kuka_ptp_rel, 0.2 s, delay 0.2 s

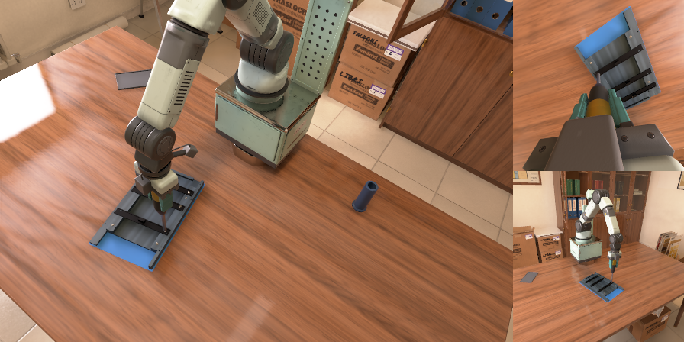R joints -5 36 -3 109 2 34 9, 458 -3 941, 0 0 -100, -13 -99 1, 37. Camera 781 397 1703, -56 -28 -78, -57 81 12

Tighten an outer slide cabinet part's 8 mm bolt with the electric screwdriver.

PTP_REL {A1 0.05, A2 0.11, A3 0.01, A4 0.03, A5 0.01, A6 -0.14, A7 -0.05}
GRIP(0.0)
